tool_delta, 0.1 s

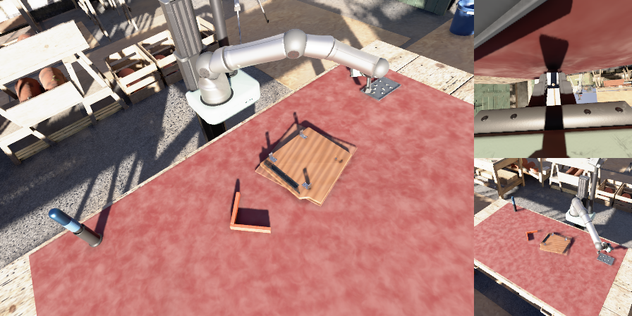R 456 782 1102, -5 57 82, -100 1 -6, 17. Base. Camera 808, -11 77 62, 99 15 0

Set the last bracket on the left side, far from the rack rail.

R508500502500501500497 B500500500
